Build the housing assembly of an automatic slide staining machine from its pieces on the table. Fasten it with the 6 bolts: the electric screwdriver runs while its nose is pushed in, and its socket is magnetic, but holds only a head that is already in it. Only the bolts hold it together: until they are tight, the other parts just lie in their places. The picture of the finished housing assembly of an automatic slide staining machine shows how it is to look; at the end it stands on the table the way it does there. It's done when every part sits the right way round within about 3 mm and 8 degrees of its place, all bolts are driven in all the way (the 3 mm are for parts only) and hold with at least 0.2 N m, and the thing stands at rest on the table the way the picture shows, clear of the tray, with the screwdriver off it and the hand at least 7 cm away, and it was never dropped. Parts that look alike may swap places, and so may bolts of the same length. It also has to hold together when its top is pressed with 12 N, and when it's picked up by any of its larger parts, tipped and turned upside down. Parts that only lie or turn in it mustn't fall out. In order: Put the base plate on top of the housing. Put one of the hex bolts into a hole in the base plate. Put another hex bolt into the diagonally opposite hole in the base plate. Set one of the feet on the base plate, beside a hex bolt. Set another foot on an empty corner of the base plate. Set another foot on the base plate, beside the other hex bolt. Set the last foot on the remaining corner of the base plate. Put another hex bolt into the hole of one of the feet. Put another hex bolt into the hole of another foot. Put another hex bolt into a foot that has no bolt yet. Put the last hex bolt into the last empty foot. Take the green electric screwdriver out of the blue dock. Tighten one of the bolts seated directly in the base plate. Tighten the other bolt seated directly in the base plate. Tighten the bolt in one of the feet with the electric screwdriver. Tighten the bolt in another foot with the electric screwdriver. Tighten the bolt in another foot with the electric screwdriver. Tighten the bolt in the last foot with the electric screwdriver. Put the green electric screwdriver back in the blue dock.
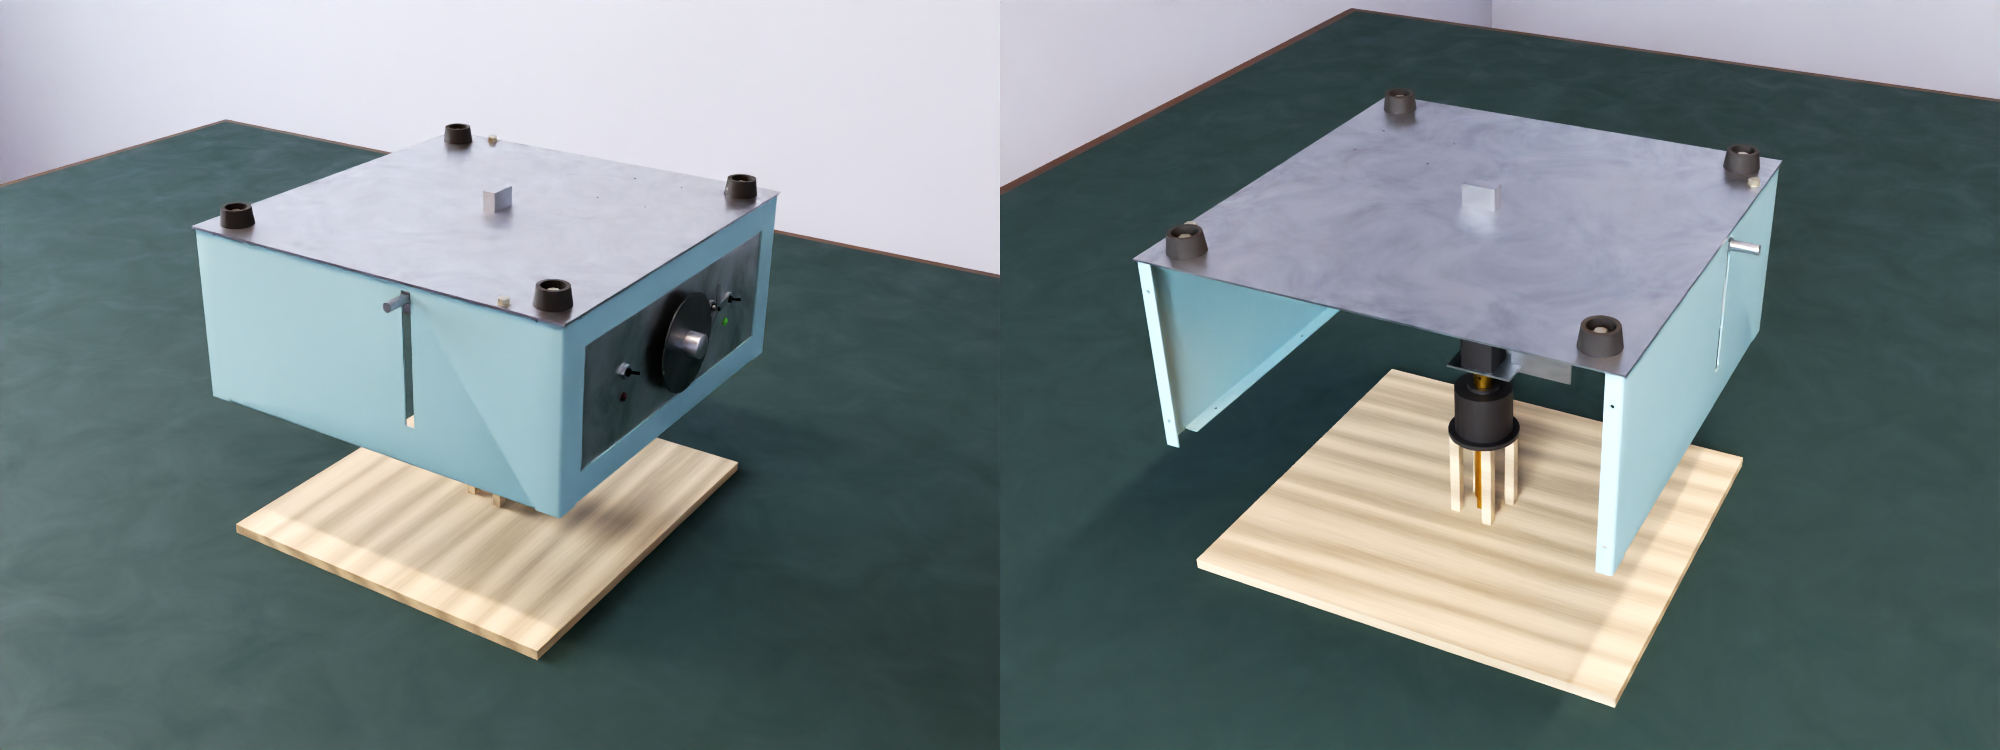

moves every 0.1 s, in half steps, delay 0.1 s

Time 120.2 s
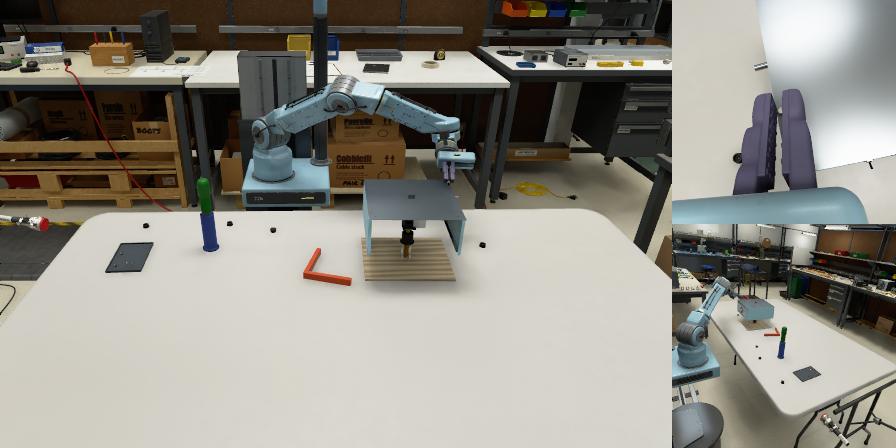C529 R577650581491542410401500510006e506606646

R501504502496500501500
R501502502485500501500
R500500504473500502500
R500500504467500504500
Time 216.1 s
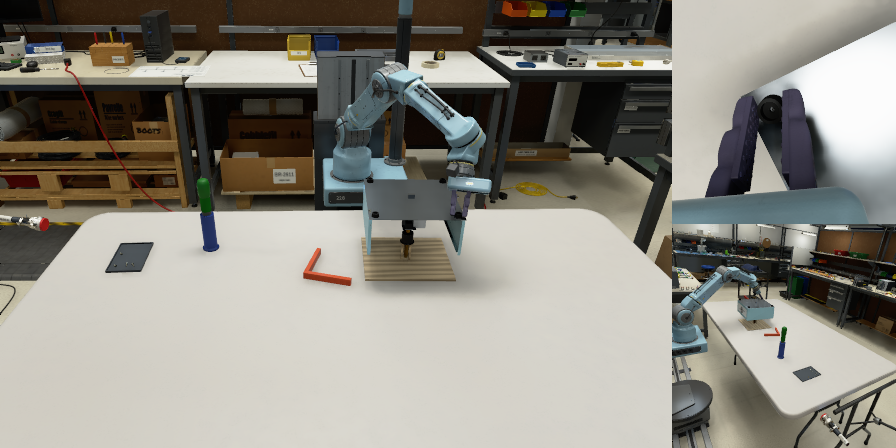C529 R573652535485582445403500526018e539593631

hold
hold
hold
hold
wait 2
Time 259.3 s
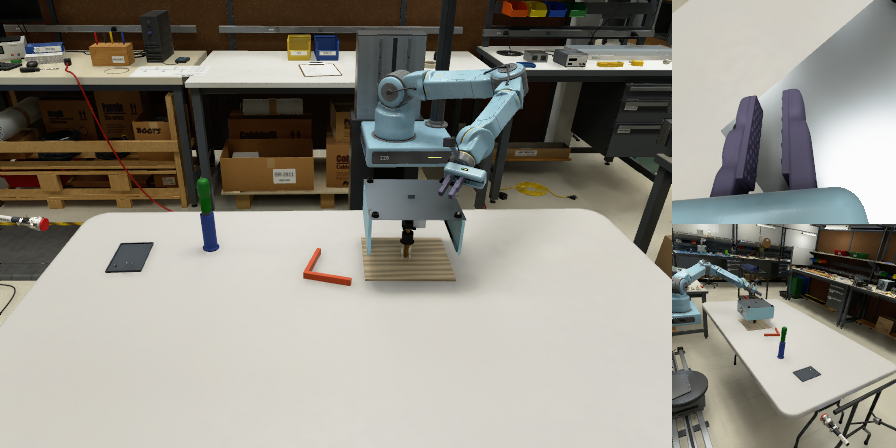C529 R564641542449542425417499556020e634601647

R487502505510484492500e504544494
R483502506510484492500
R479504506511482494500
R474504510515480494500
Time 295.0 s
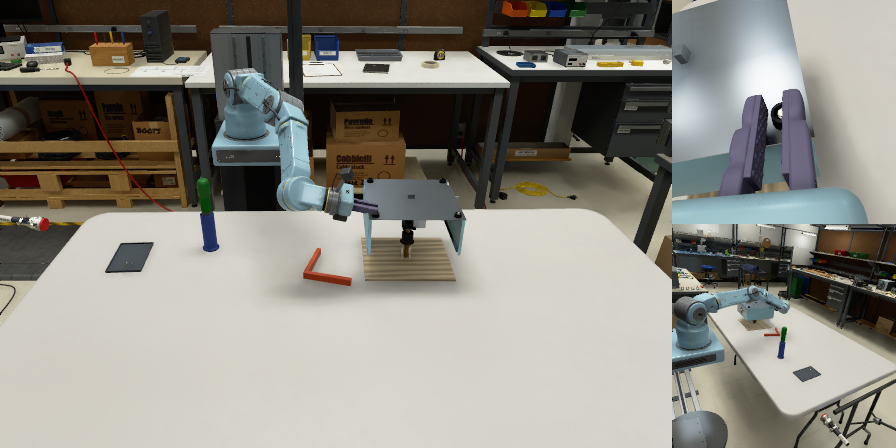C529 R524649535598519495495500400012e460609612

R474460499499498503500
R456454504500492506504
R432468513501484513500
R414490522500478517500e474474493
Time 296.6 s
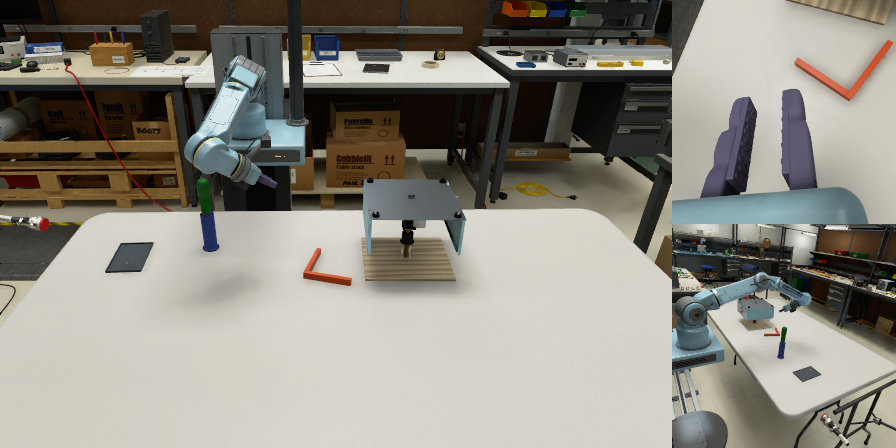C529 R453640554566563542554500416020e432582610

R400506530489472515500
R398506530487472516500
R400504530485474516500e483470511
R400506530485474516500
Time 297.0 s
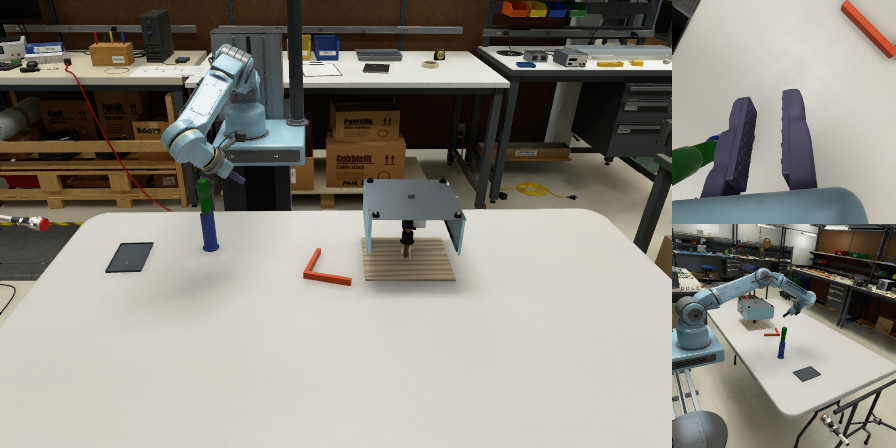C529 R431641561549573547570499428020e426576611

R401506527486472514500
R400504525485472512500
R400504525483472513500
R400500525482472513505
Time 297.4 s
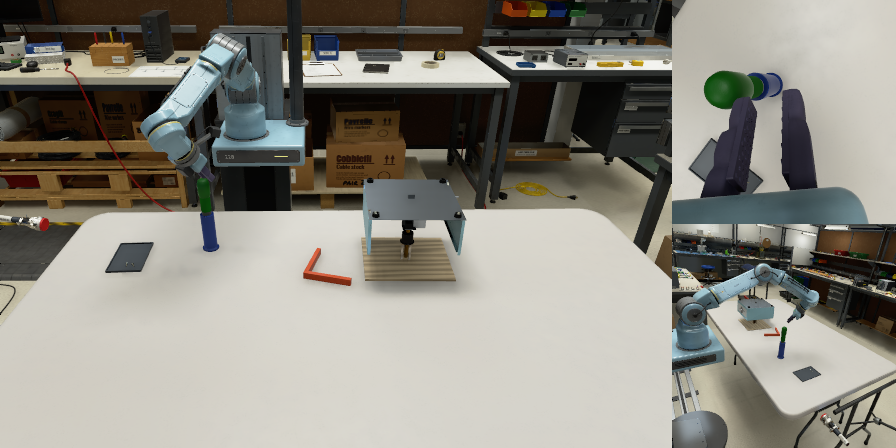C529 R409641567532582546582499443020e421569614

R400500525481474512500e484470515
R401502527482474509500
R402502529482474509497
R398500530482474509500
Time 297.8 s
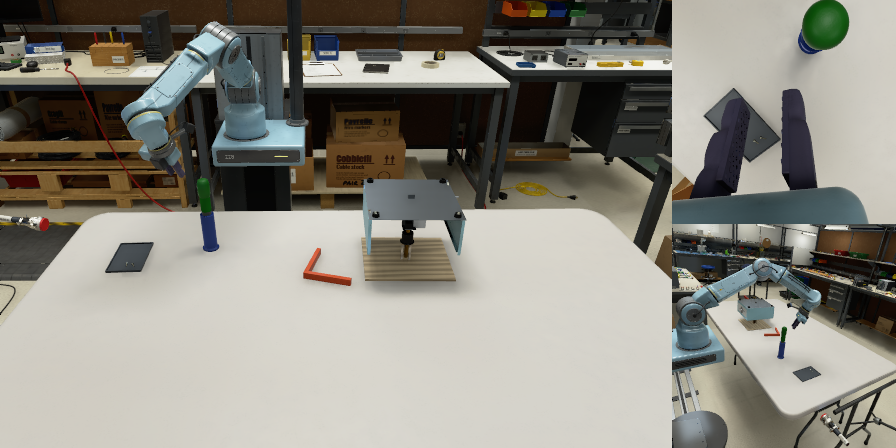C529 R388642573517590539592499461024e416562618

R401506527481474507500
R404516524479472506500
R409530524476468505500
R417546523474468506500e466488511
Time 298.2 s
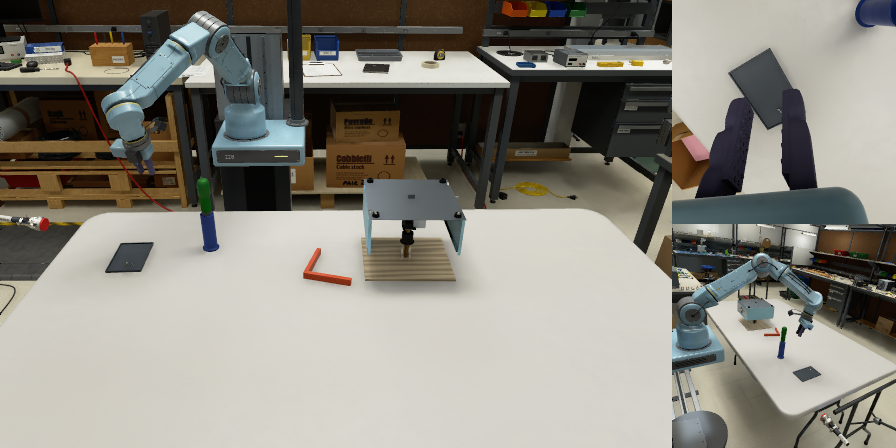C529 R366644579506596527598499482023e407557622

R441570514474468504506
R464588507475470503503
R482590505479474502500
R494584502480476499500
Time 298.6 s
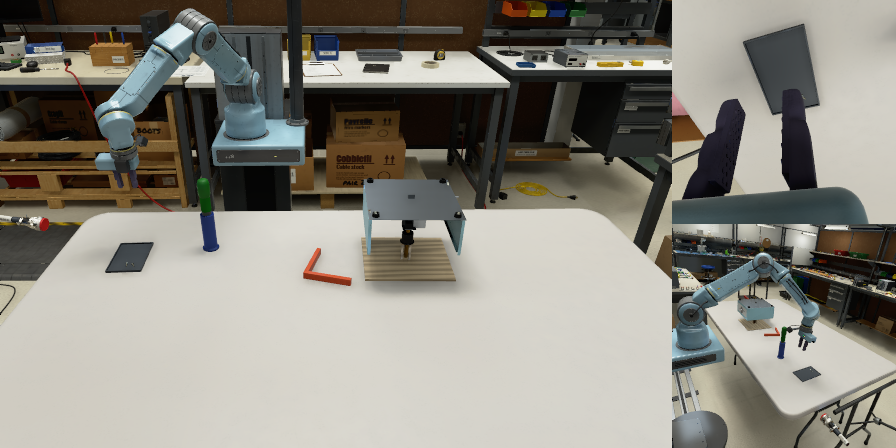C529 R354660582500599510600500506026e399559622

R500568500485482499500
R501548502491488499500
R503528501495494498500
hold
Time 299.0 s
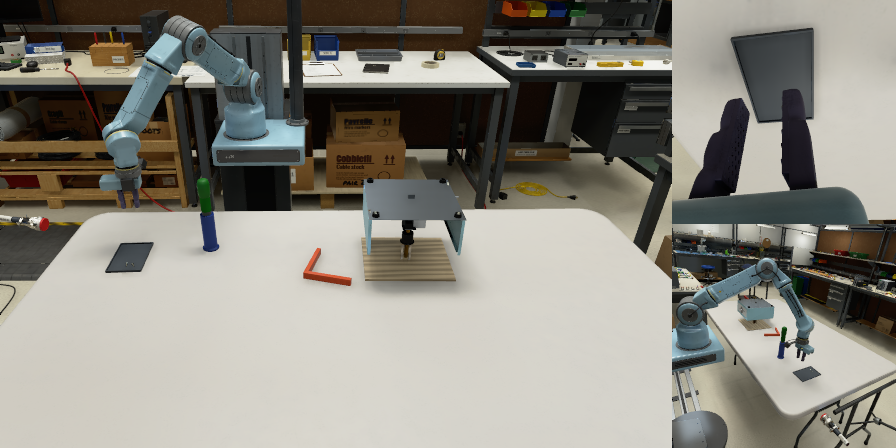C529 R354673582500600501598500518026e393563621

R500500500498500501500
hold
hold
hold
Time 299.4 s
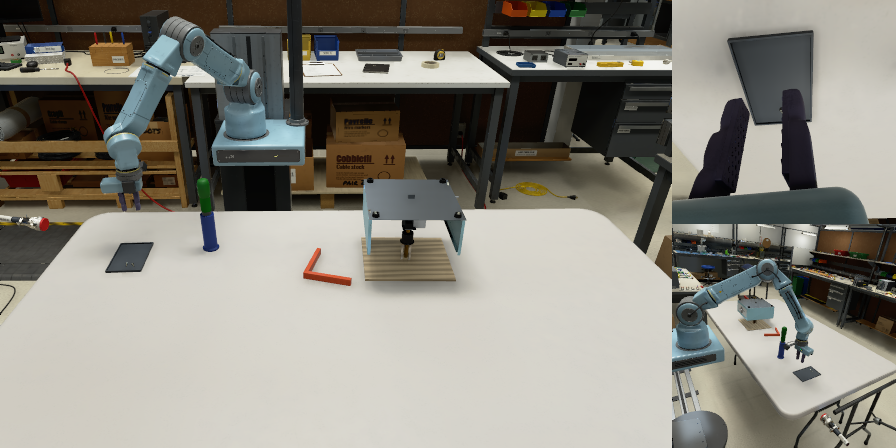C529 R354674582500600500598500518026e393562621

R500502500
R500512500e506514498
R500528500e506530498
R500542500e502544499
R500550500e500552500
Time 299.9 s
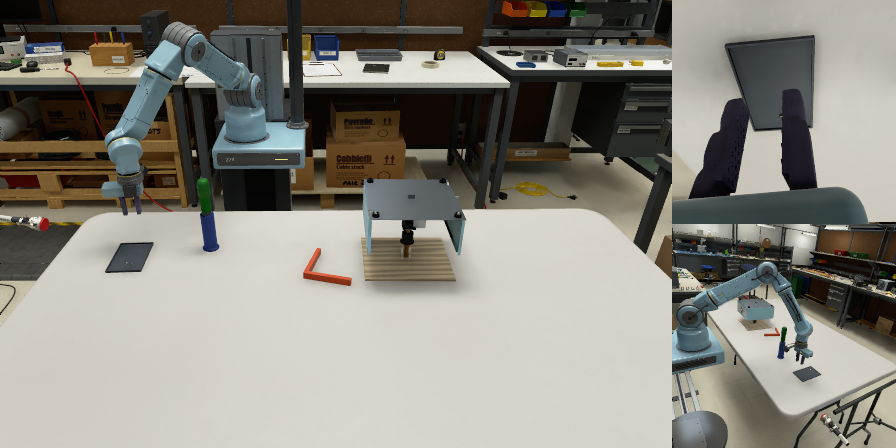C529 R354679582500600500598500518026e393568621

R500554500e501556502
R500556500e501558502
R500552500e500556504
R500540500e500544506
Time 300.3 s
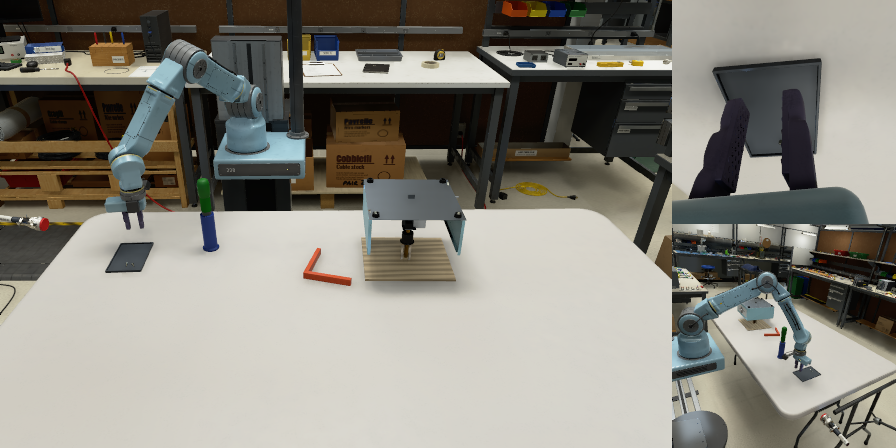C529 R354691582500600500598500518026e393580620

R500526500e501532508
hold
hold
hold
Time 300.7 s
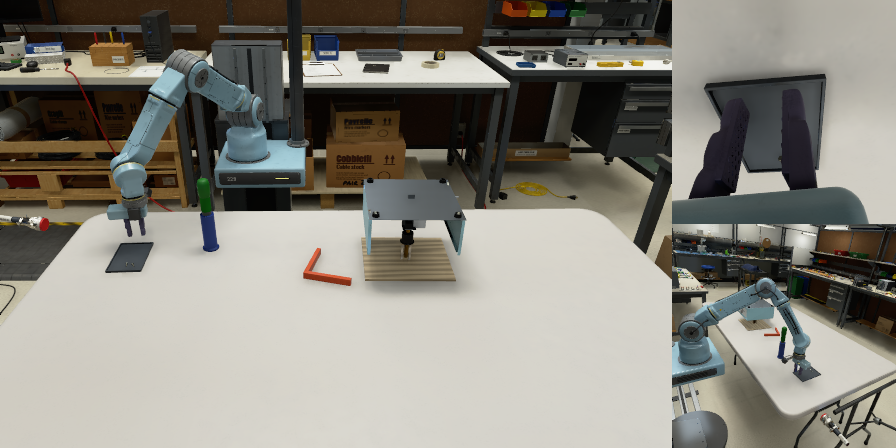C529 R354694582500600500598500518026e393583621

hold
hold
R500500500
R501500491
R501500474
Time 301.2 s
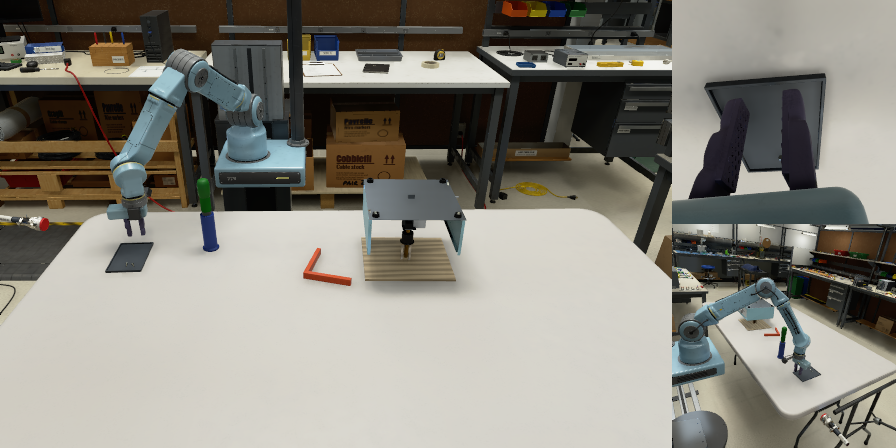C529 R354694582500600500598500518026e393584621

R501500452
R500500432
R502500420
R504502419
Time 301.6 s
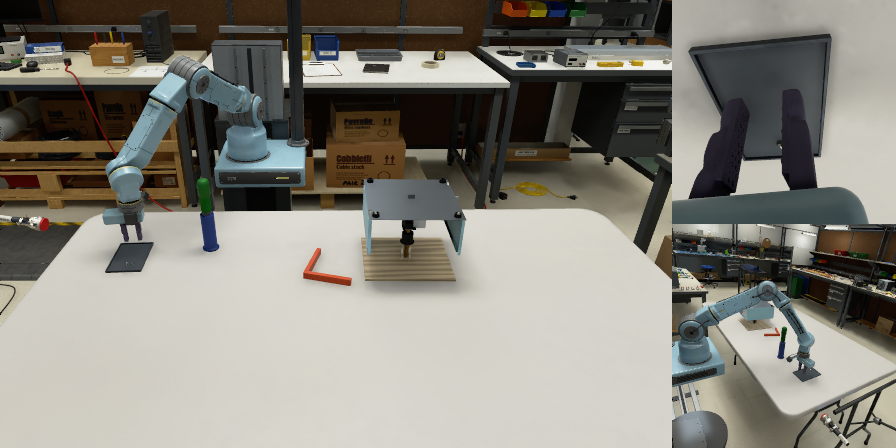C529 R354694570500600500598500518026e395592616

R503502430
R503502445
R503500463
R500500483500500500500
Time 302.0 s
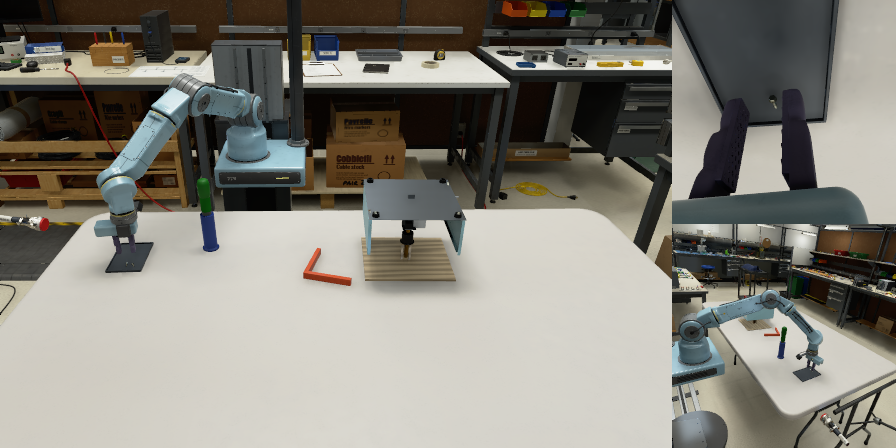C529 R355694556500600500598500518026e395601612

hold
R500500500
hold
hold
hold
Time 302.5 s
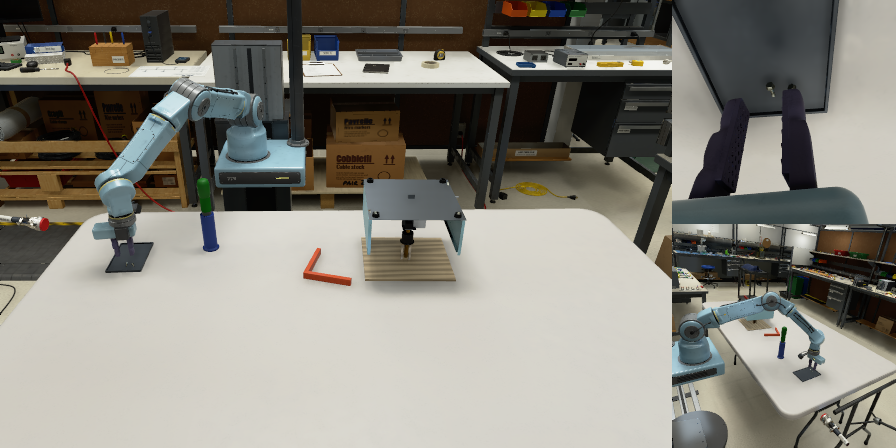C529 R355694555500600500598500518026e394601612

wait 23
R498502501500500500493
R496506501500502500500
R496510500
R494510500500502500493
R494510502
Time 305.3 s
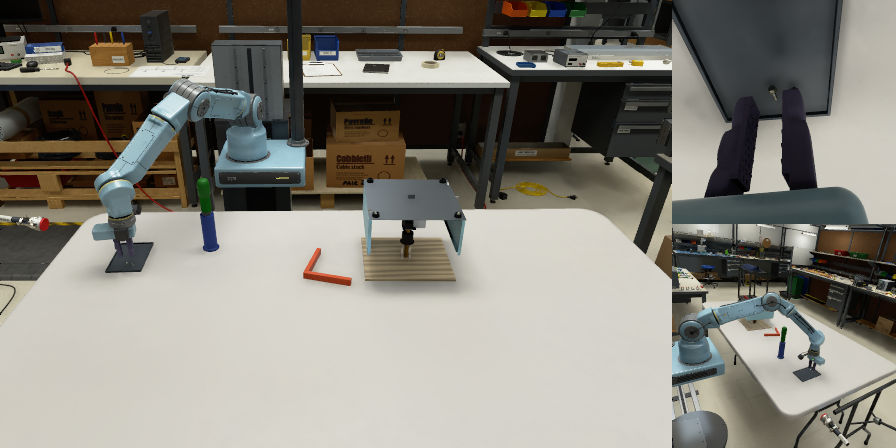C529 R354696555500600500598500517014e394603612

R494510502
R494510500500502500500
R496510501
R498512501
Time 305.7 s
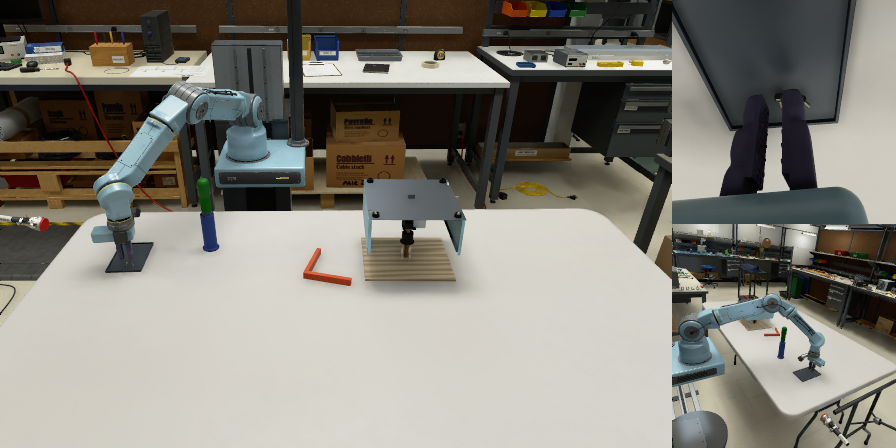C529 R353698555500600500599500516012e393604611

R502512499
R500512500
R500508500
hold
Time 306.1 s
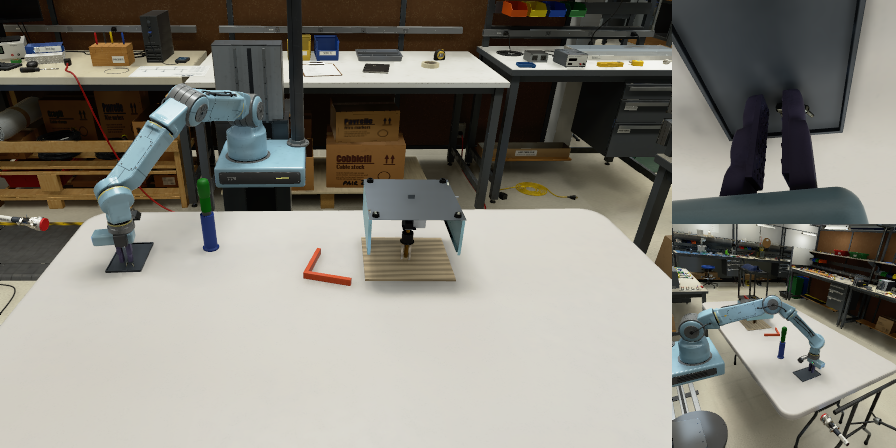C529 R353701555500600500599500516012e392606611

R501502497
R501500497
R501500497
R500500496
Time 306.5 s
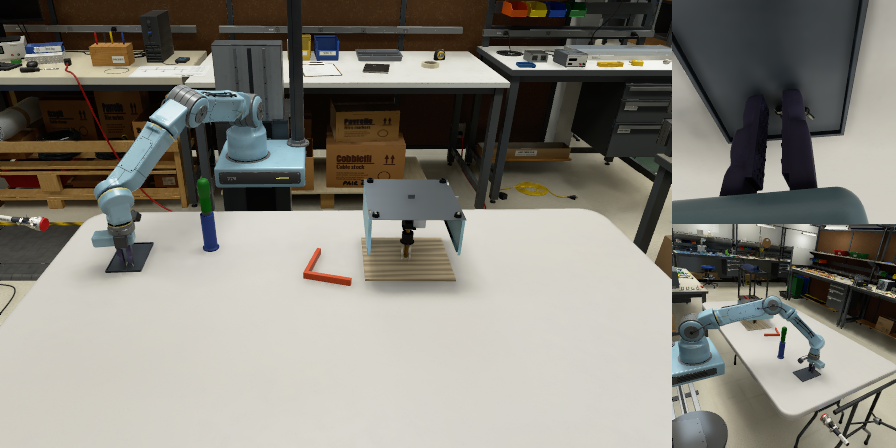C529 R353701555500600500599500516012e392606611

hold
hold
R500502500
R500504500
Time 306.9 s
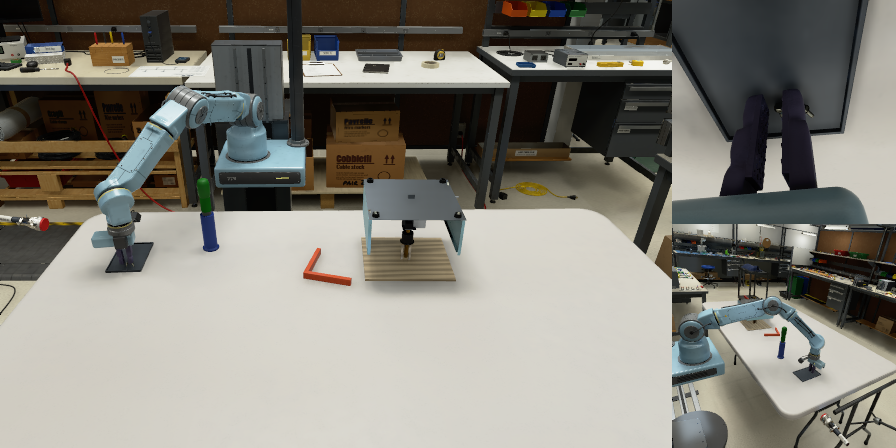C529 R353701554500600500599500516012e392607611

R500506500
R500506500
R502506499
R500500500
hold
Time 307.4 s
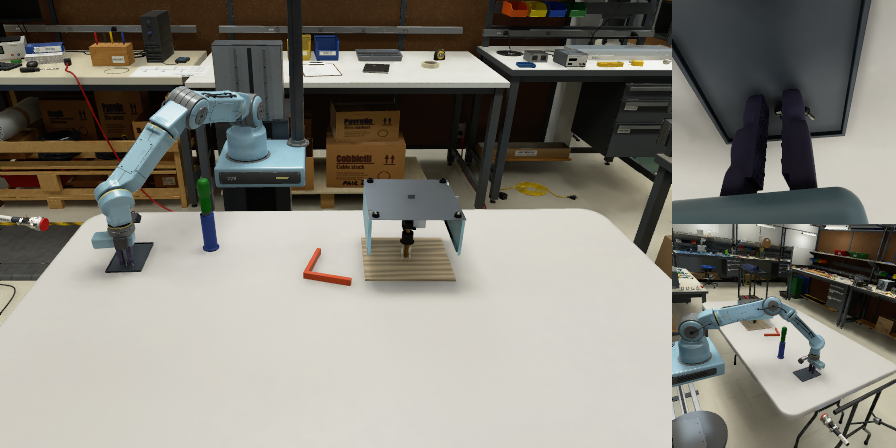C529 R353702554500600500599500516011e392607611

hold
hold
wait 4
R500500500500500500489
hold
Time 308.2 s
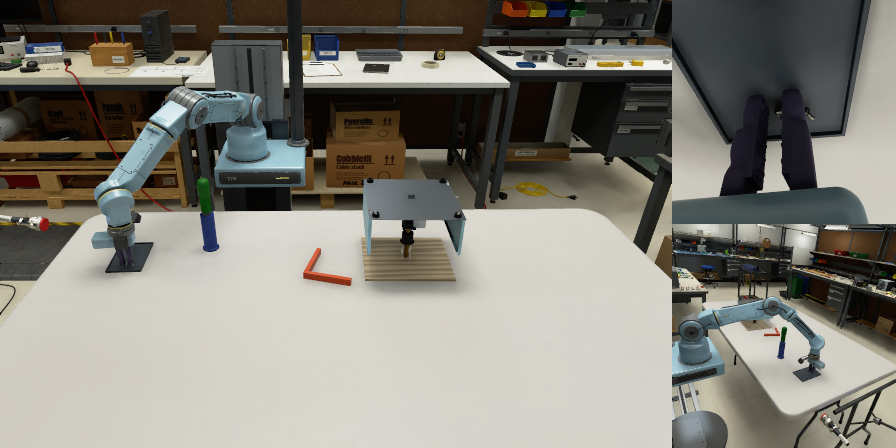C529 R353702554500600500599500516010e392607611

hold
R502500499
hold
hold
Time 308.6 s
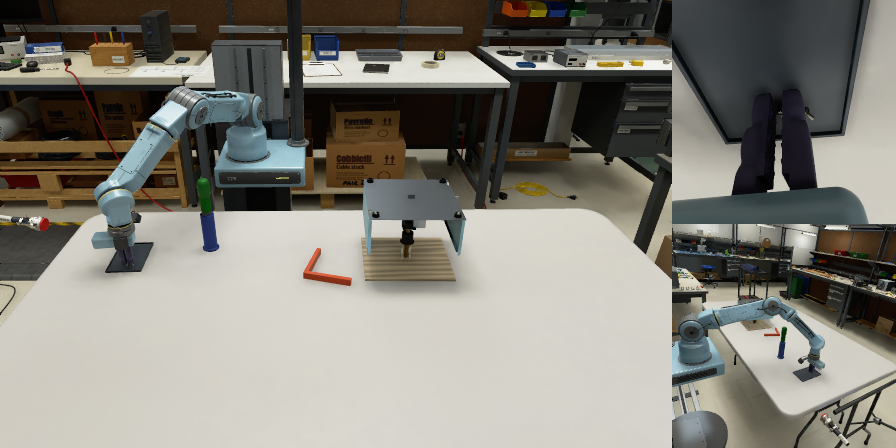C529 R353702554500600500599500516006e392607611

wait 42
R500498500
R498486501
R498478501
R500478500
R502478499500498500500
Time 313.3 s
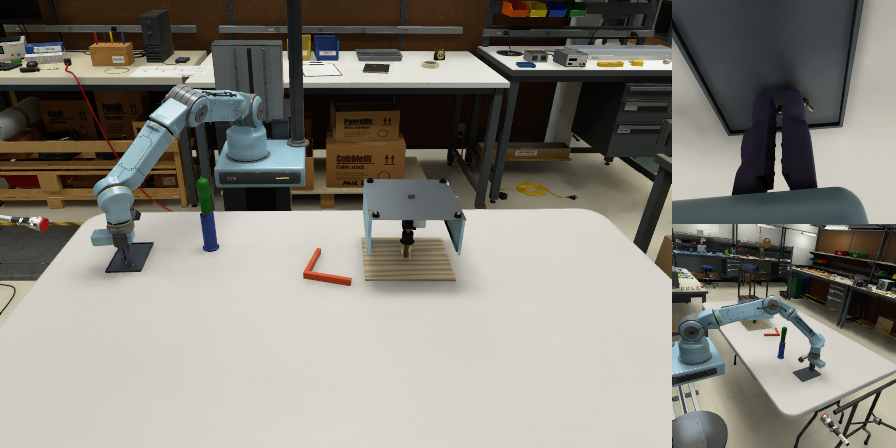C529 R353698554500600500599500516006e393605611

R500462500503492501500
R498444501505486502500
R497424499509480501500
R497408497510474503500
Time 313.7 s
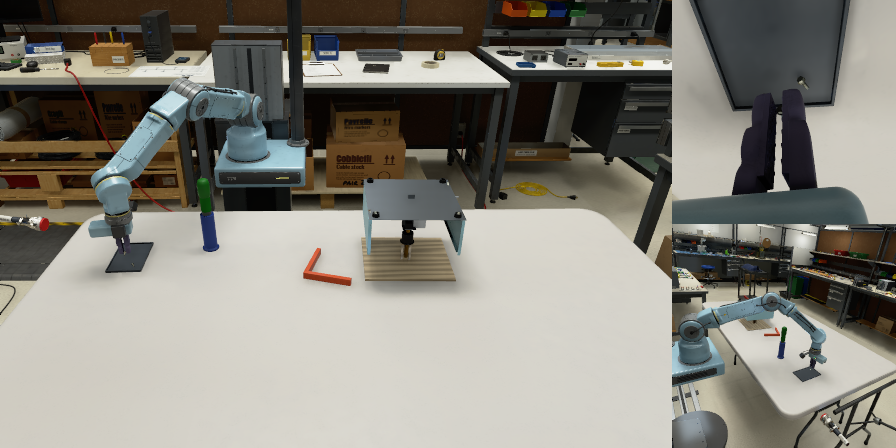C529 R353689554499600503597500523006e393599613

R492398497510470503500
R493396498512468504500
R498398501513468506500
R511398500511466506500
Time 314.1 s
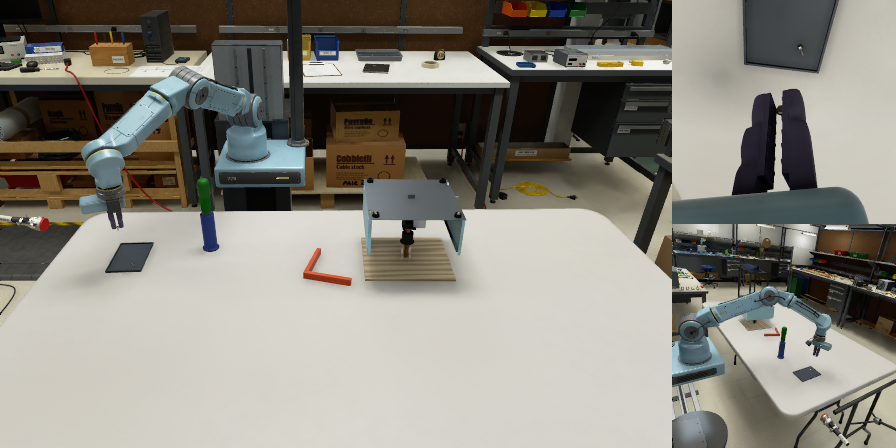C529 R351666554495599510589500545006e394591616

R529408504511462506500
R546422508514458508500
R568442510512460510500
R583460511511462511500e577454518
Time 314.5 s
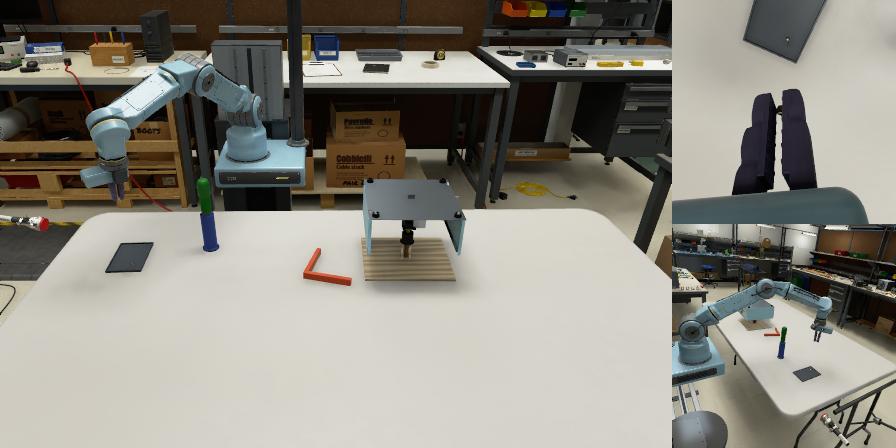C529 R359647555485598516572500569006e403582620

R592478512509464512500
R594492511508468510500
R597498512508468510500
R601498513506468511500
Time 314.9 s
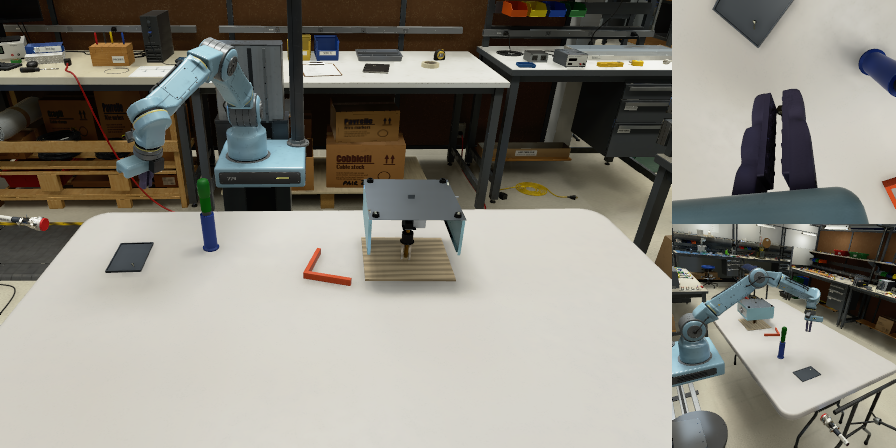C529 R379643557473595517552500586006e420573625

R602498515504468511500
R596498517504470511500
R597498519504470511500
R597498519504470511500
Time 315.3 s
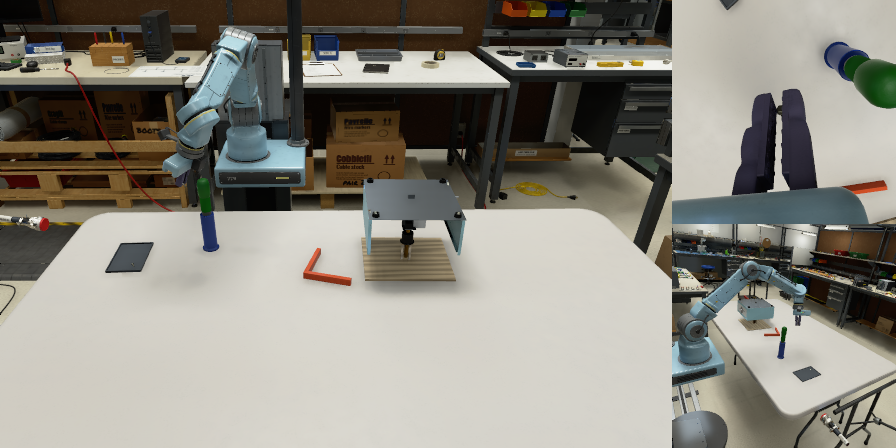C529 R401642561461591512529500596006e434568632

R596498515502470512500
R597500512502468512500
R596500510502470510500e560494528
R595498513500470511500
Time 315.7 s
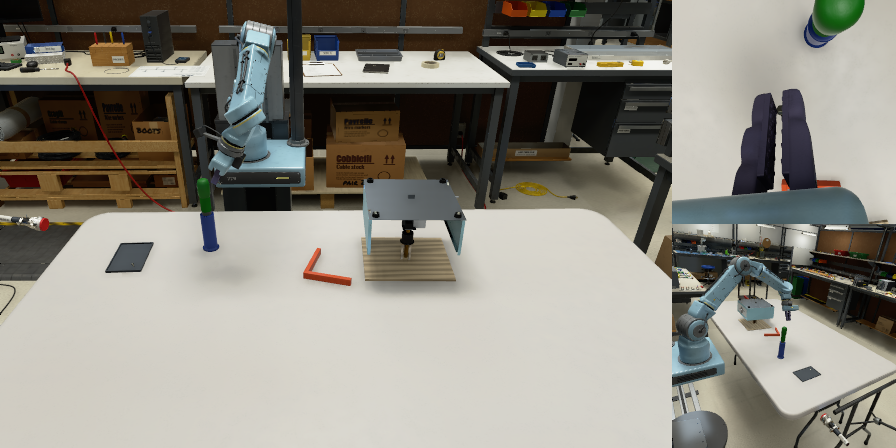C529 R423642564451587503506500600006e447565638

R595500513498470511500
R597500514500470511500
R597498512498470511500
R597498512498470511500
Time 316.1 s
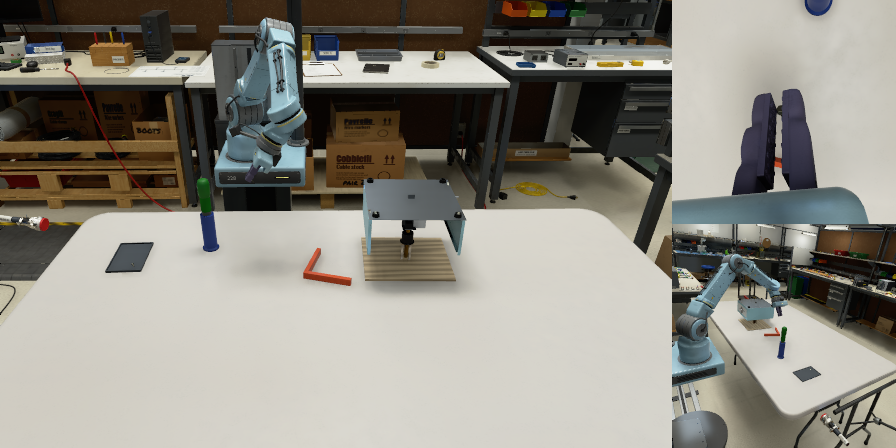C529 R444642567445583490483500598006e458565645

R597496514498470511500
R600498515496468512500
R598500516495468510500
R600500515495470510500
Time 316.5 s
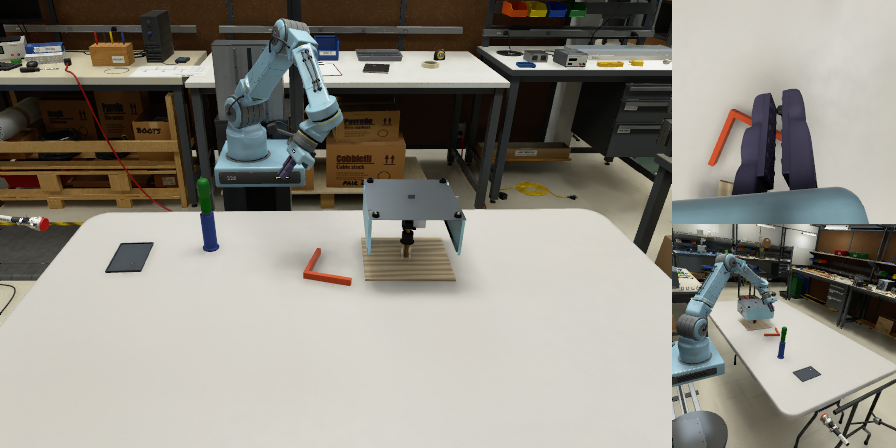C529 R466641570442577475460500592006e468566651

R601500513495470508500
R602502515493470509500
R602500515493468509500
R604498514493468509500
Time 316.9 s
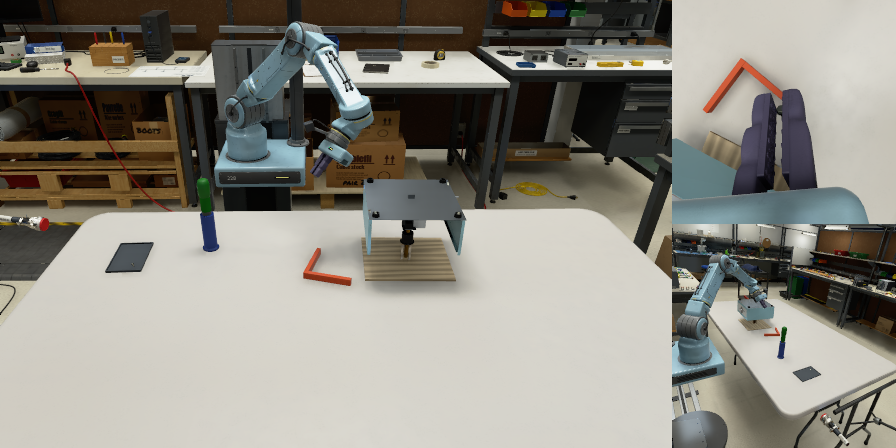C529 R489641573444572458440500580006e478570657

R601498513493470509500
R601500513490470508500
R603502517490468508500
R603500518489468506500
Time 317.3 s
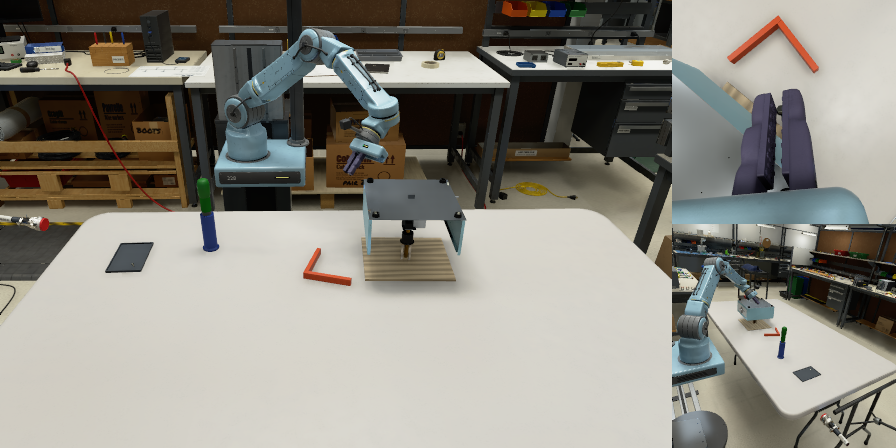C529 R511641576451565441423500564006e488575663

R603500517489468506500
R602500515489468506500
R600502515489470506500
R603502518489468504500
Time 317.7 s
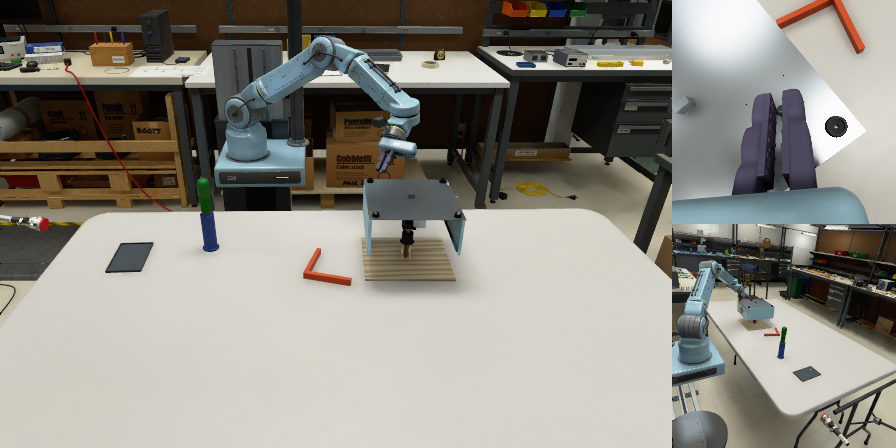C529 R534641580464558427410500544006e496583667

R605498518489468504500
R604496516490468502500
R605500518490468502500
R599500518488468502500
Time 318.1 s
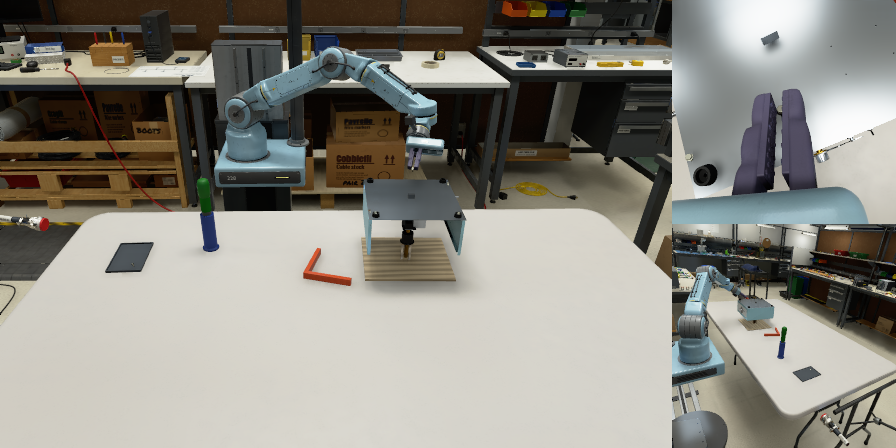C529 R557641584482551416402500521006e503592671

R594500518487470501500
R586500517489472500500
R566500511491478499500
R545498506496486500500
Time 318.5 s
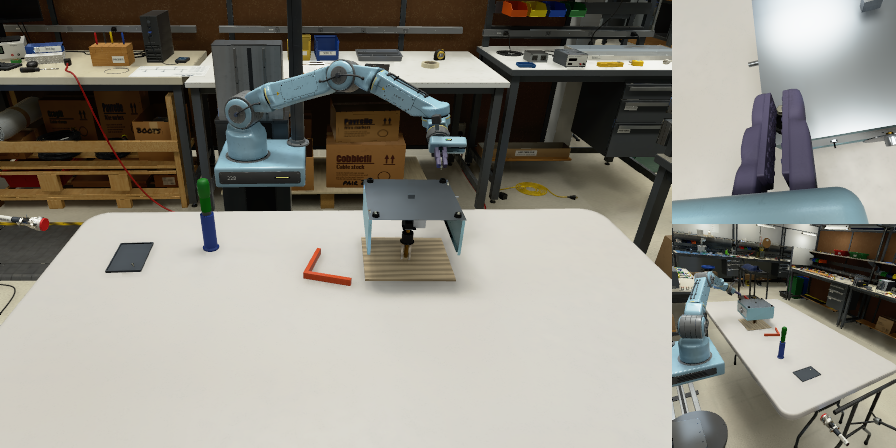C529 R577641588500543410400499500006e507601672

R520500503497494499500
hold
R500500500500498500500
R499500498
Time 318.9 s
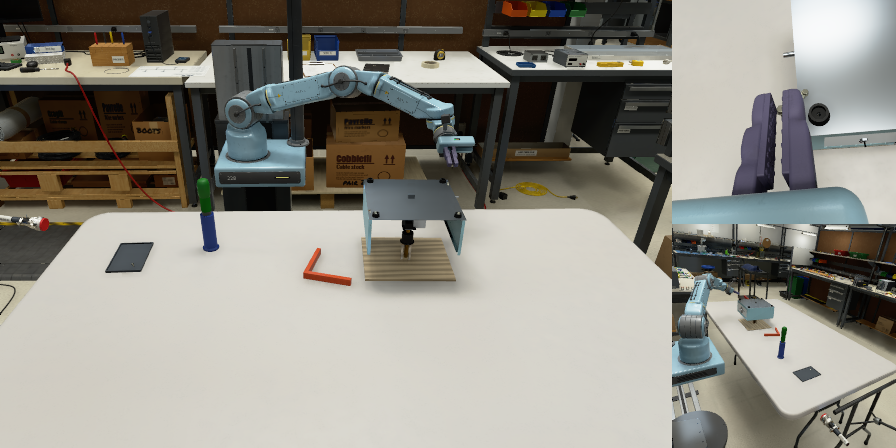C529 R581641589504542409400500495006e508603672

hold
hold
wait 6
R498500501498500501500
R493504498492500501500
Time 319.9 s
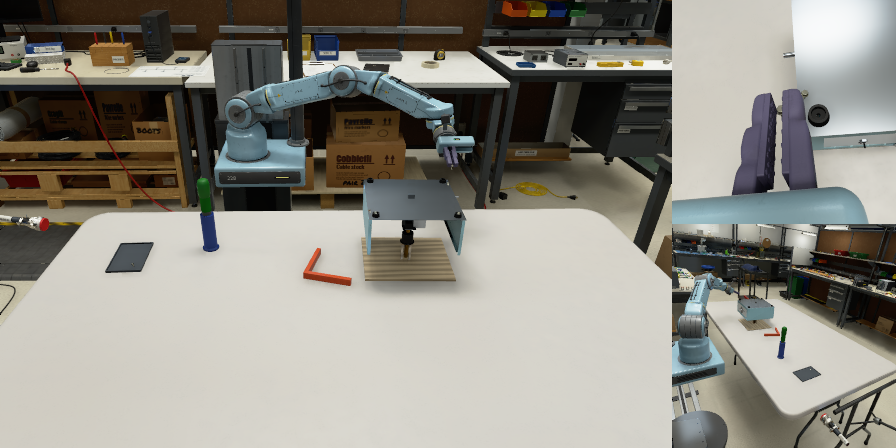C529 R581641588505542409400500495006e508602672

R485508495485500499500
R478512493476500498500
R476514492471502498500
R481518494476502498500
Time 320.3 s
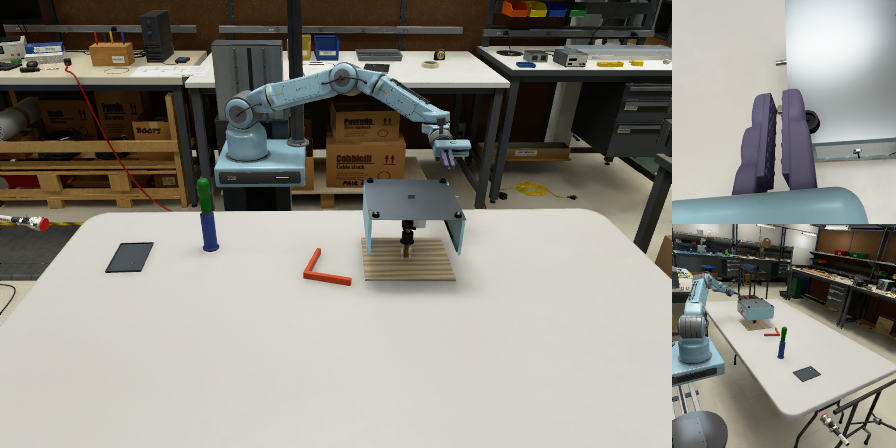C529 R577643587505529404400500495006e510602678

R486518497483500500500
R491518499
R498516501
R500512500
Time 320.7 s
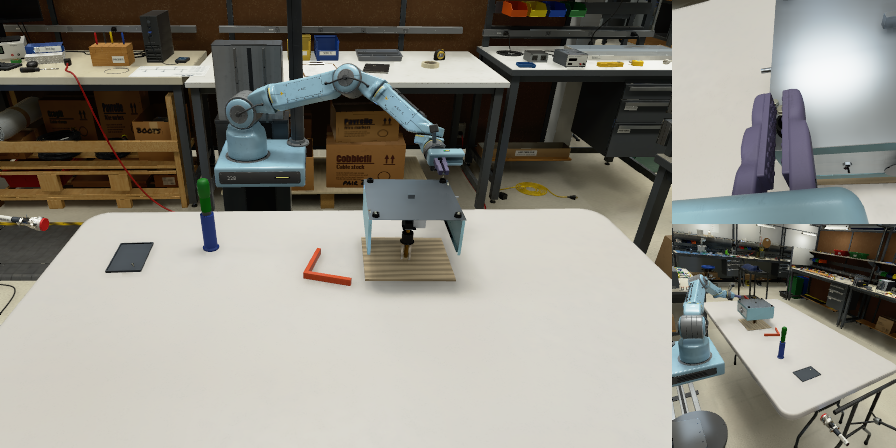C529 R575647587505519402400500495006e511605680

hold
hold
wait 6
R499502498
hold
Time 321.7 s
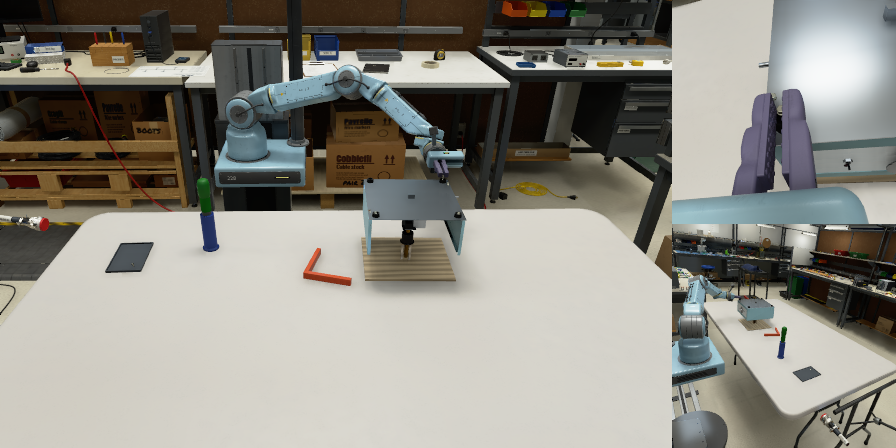C529 R575648587505519402400500495006e511605680

R499504498
hold
hold
R500502500
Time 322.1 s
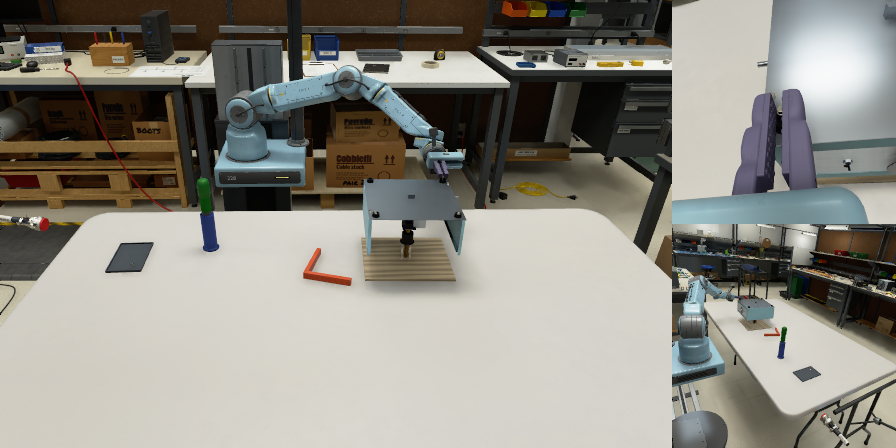C529 R574648587505519402400500495006e511606680

R500504500
hold
R500500500
hold
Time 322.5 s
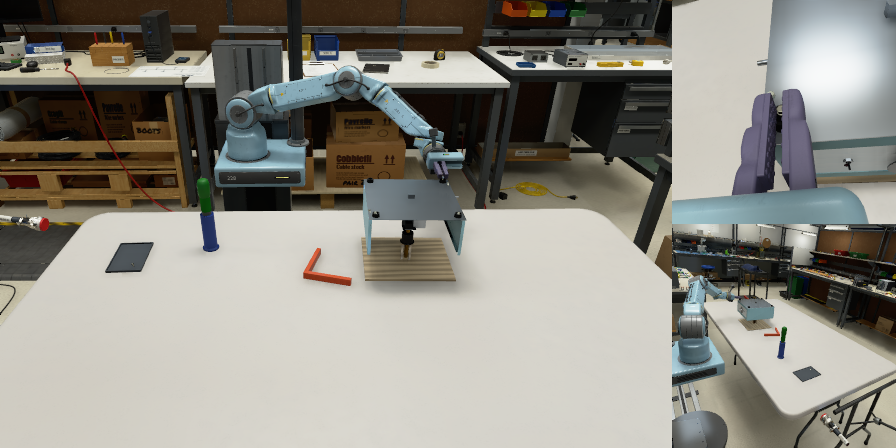C529 R575649587505519402400499495006e512606680

hold
hold
hold
hold
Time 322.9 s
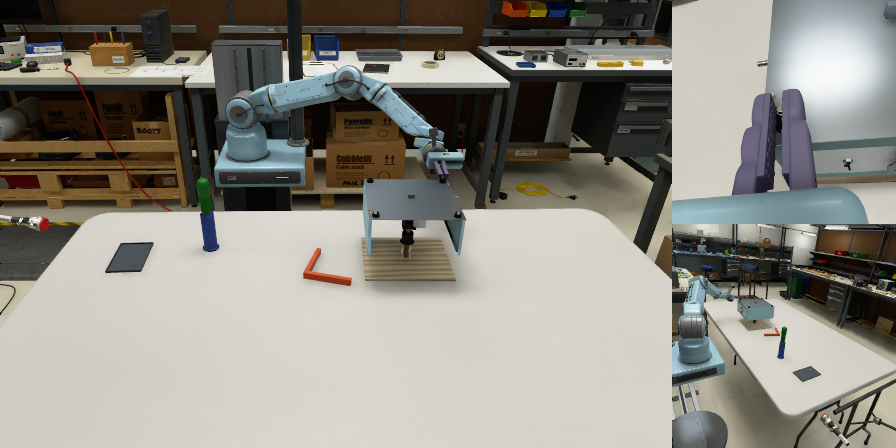C529 R575648587505519402400500495006e512606680

hold
hold
hold
hold
